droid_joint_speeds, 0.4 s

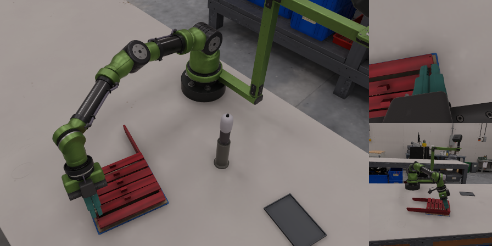R joints 1 72 51 39 -57 82 -74, 600 219 71, 9 33 -94, 97 -25 0, 5. Camera 744 731 910, -45 -51 -73, -75 67 0

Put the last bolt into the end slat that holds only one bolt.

[-0.01, 0.02, 0.00, -0.03, 0.00, 0.00, -0.01, 1.00]
